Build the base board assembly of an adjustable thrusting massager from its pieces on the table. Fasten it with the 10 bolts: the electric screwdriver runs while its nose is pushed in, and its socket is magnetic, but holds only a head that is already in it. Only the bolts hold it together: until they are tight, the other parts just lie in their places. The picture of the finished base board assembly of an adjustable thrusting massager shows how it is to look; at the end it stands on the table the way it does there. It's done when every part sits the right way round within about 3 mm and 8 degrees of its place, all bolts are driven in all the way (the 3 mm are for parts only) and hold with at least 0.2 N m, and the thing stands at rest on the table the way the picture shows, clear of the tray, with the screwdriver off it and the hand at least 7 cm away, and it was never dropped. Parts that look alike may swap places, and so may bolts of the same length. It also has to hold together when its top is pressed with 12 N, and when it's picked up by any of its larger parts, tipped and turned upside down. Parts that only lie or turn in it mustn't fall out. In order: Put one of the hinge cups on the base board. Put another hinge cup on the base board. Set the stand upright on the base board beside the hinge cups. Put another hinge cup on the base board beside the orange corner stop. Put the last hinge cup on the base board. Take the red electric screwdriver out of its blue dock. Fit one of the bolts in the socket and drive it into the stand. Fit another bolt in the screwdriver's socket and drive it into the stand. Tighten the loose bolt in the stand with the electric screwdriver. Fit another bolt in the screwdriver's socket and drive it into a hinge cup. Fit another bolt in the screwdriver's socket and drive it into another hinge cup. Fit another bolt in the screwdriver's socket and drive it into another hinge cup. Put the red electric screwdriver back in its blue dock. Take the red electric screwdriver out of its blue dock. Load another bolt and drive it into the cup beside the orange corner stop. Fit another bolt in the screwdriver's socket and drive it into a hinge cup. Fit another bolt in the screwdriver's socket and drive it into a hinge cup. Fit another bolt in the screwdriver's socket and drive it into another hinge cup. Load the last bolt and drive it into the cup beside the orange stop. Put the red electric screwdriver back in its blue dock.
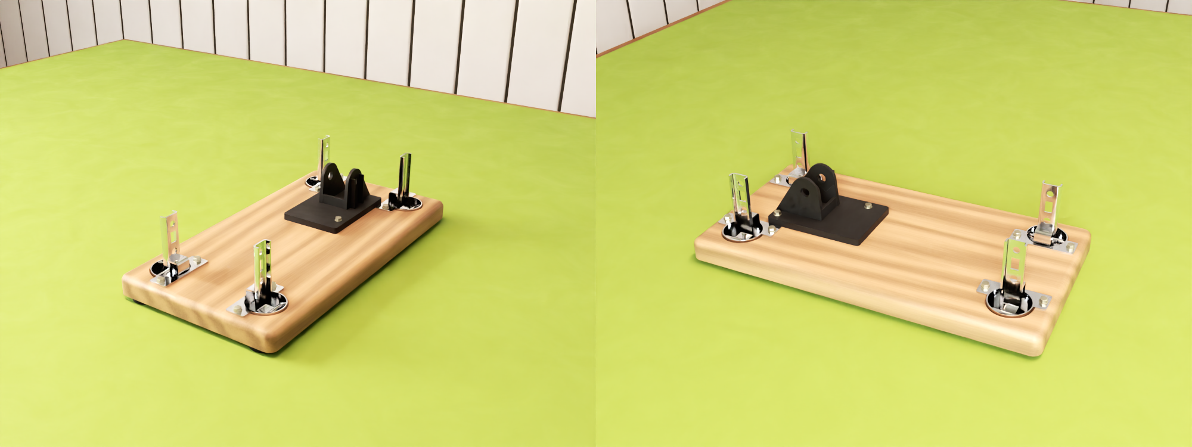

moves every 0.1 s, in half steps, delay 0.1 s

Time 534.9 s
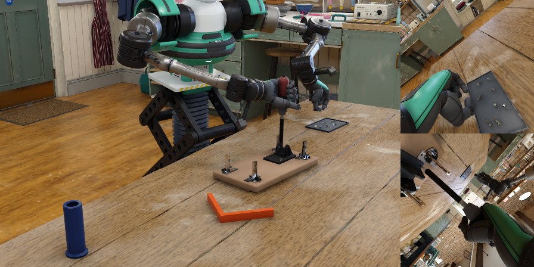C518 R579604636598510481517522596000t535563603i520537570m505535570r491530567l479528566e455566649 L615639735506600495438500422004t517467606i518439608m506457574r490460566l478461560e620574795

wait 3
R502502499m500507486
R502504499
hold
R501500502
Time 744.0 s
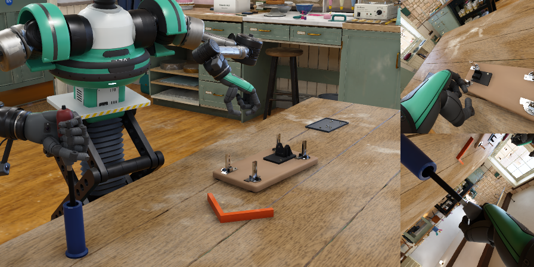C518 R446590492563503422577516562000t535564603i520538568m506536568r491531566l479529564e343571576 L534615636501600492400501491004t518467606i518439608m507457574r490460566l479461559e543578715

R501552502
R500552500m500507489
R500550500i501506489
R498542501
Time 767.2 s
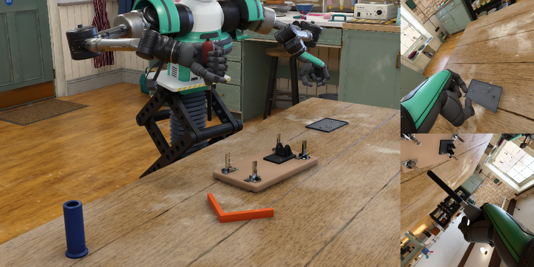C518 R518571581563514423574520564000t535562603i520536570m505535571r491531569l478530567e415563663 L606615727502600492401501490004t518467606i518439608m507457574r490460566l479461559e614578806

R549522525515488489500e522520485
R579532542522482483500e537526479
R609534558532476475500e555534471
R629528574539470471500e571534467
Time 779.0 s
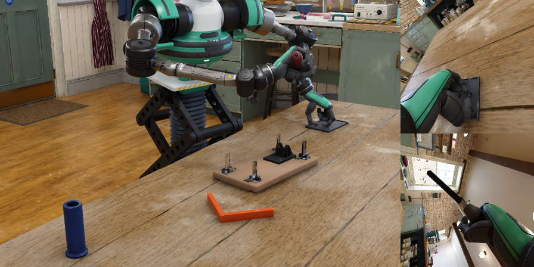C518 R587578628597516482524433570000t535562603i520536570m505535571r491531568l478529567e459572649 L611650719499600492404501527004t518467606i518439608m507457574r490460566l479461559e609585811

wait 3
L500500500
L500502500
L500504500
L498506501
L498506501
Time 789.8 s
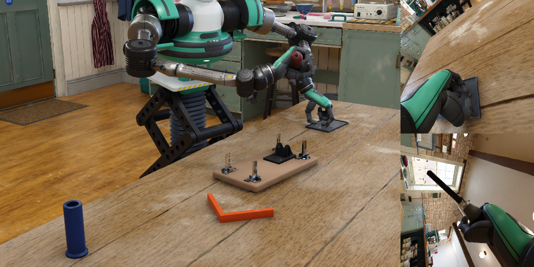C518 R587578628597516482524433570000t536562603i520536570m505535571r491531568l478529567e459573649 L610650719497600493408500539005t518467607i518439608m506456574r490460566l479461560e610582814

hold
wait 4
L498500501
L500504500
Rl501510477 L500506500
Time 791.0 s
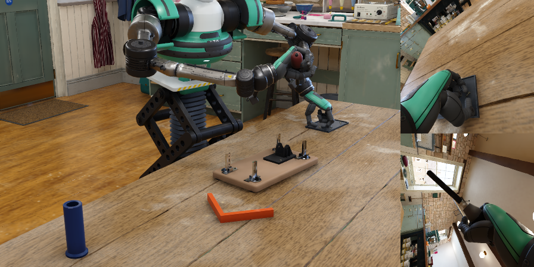C518 R587578628597516482524433570000t536562603i520536570m505535571r491531568l479529567e459572649 L610651719498600493408500539005t518467607i518439608m506456574r490460566l479461560e609583814

Rr499508478
hold
L498500501
hold
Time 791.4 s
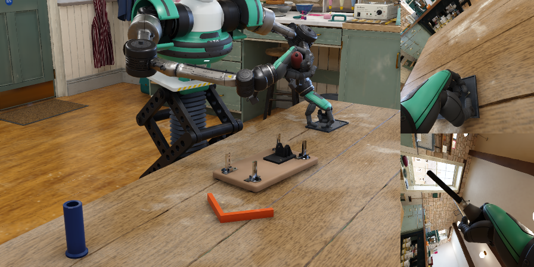C518 R587578628597516482524433570000t536562603i520536570m505535571r491531568l479529567e459572649 L610651719497600493408500539005t518467606i518439608m506456574r490460566l479461560e609583814

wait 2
Rl500509478 Lt500499500
Lt500497499i500503499m500500499r500500499l500500499
L500500500499500498500m500500497r500500497l500500497
Lt500497498i500504498m500500497
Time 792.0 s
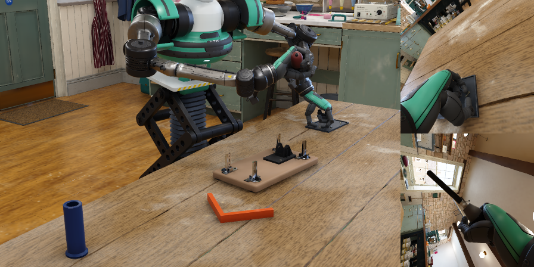C518 R587578628597516482524433570000t535562603i520536570m505535571r491531568l478529567e459572649 L610651719498600493408500539002t518466606i518440608m506456573r490460565l479461559e609583814

Lt500497499m500500497r500500497l501500497
Ri499510489 Li500502499m500500497r500500497l501499498
Lm500500497r500500497l500500498
Lt500499500i500501500m500500497r500500497l500500498
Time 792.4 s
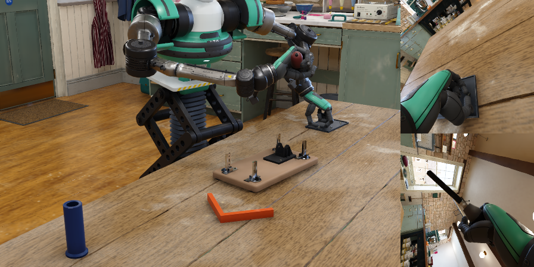C518 R587578628597516482524433570000t535562603i519536570m505535571r491531568l478529567e459572649 L610651719498600493408501539000t518463605i519444606m506456569r490460561l479460555e609584814

Lt500499500i500501500m500500497r500499497l500500498
L499500503t500499500i500501500l500499498
Lm500499499
Ri500510488 Lt500498499i500501500r499499499l500499499
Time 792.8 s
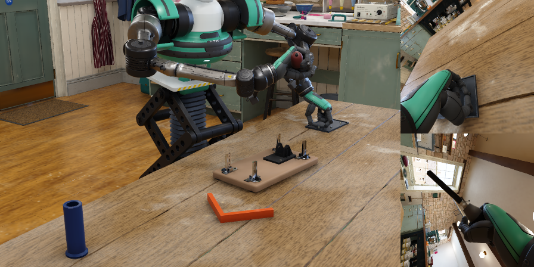C518 R587578628597516482524433570000t535562603i519536570m505535571r491531568l478529567e459572649 L610651719498600493408501539000t518462605i519445606m506456565r490459558l479460553e609584814

L500500500i500502500
Lm500500499l500499500
Lt500499500r500499500
L500500500i500502500
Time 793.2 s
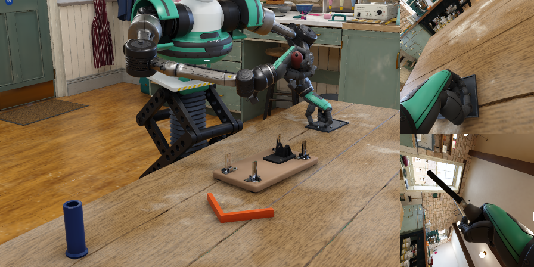C518 R587578628597516482524433570000t535562603i519536570m505535571r491531568l478529567e459572649 L610652719498600493408501539000t518460604i519446606m506456565r490458558l478459552e609584814

Ri501510489 Lt500498500
L498502501
L498502501
L498500501t500498499i500502499
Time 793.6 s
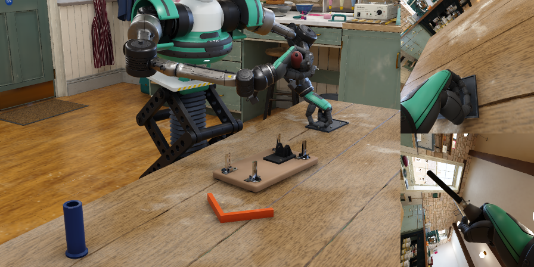C518 R587578628597516482524433570000t535562603i520536570m505535571r491531568l478529567e459572649 L610652719498600493408501539000t518460605i519446607m506456564r490458558l478459552e609584814

hold
hold
hold
hold
hold
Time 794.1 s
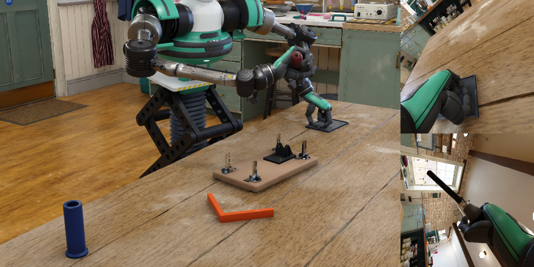C518 R587578628597516482524433570000t536562603i520536570m505535571r491531568l478529567e459572649 L610652719498600493408501539000t518460605i519446607m506456564r490458558l478459552e609584814

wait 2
Le451572523
Lt500498500
L503498510m500500501
L503490505t500499500
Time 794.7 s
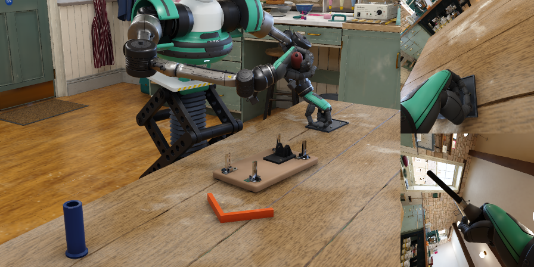C518 R587578628597516482524433570000t536562603i520536570m505535571r491531568l478529567e459573649 L610651719498600493408501539000t518459605i519446607m506456564r490458558l478459552e604592816

L502484499r500500501
L501478497i500502499m500500501l500501501
L499472498r500501501
L498474501m500500501
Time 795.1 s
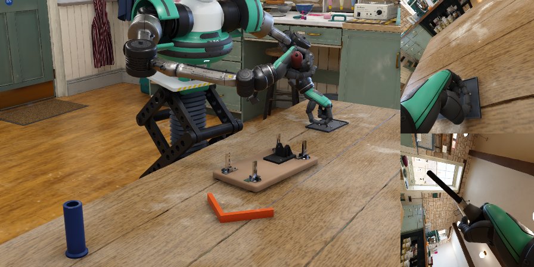C518 R587578628597516482524433570000t536562603i520536570m505535571r491531568l478529567e459573649 L610648719498600493408501539000t518460605i519446607m507456565r490458559l478459553e604592817

L498484501m500500501
L500494500
Rr500508478 Lm500500501l501500501
hold
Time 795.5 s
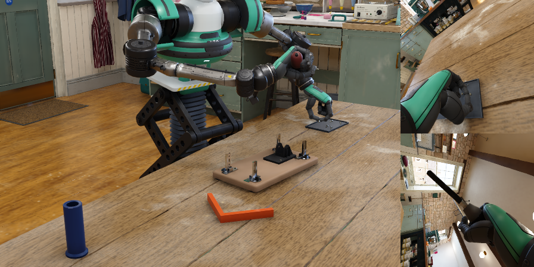C518 R587578628597516482524433570000t536562603i520536570m505535571r491531568l478529567e459573649 L610645719498600493408501539000t518460605i519446607m507456566r490459559l478460553e604591817

Lr500500501
hold
Ri500510489
Rr499508478
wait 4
L499494498498500501500
L496480493494498501500
L493468483487496501500
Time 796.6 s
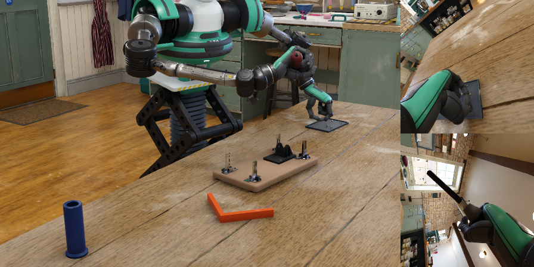C518 R587578628597516482524433570000t536562603i520536570m505535571r491531568l478529567e459573649 L610644719498600492408501539000t518460605i519446607m507456567r490459560l479460554e604591817

L487468473476496502500
L484474463468494504500
L483476459464492505500
L484476456462492506500
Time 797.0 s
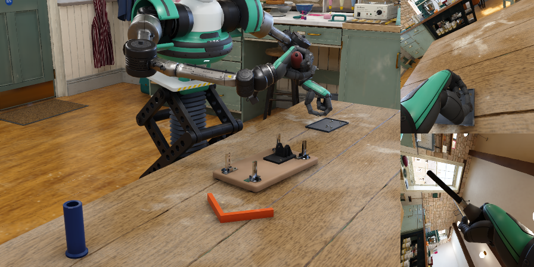C518 R587578628597516482524433570000t536562603i520536570m505535571r491531568l478529567e459573649 L608638712496596474406506534000t518460605i519446607m507456567r490459560l479460554e604591817

L484474456462494506500
L482474455462494506500
L481476454463492503500
L481476451463492503500e480532486
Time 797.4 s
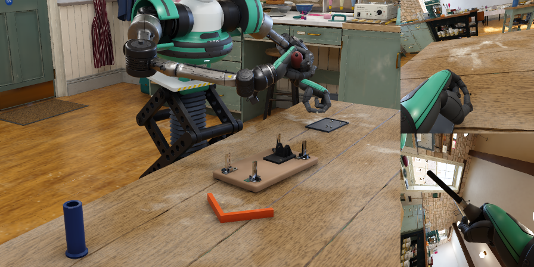C518 R587578628597516482524433570000t536562603i520536570m505535571r491531568l478529567e459573649 L604632701495585448404511528000t518460605i519446607m507456567r490459560l479460554e601595817

L481476451462494506500
R506498503 L482476453462494506500
R525498511 L481478454464492505500
R542496517 L483476454467492503500
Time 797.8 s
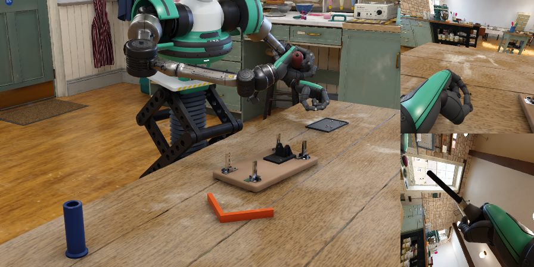C518 R588578628597516482524433570000t536562603i520536570m505535571r491531568l478529567e460572649 L600627690495568427403514519000t518460605i519446607m507456567r490459560l479460554e596603814

R547496517 L488474459480496502500i500501500
R540496514 L493474467491498500500
R521496509 L497484483
L498494497
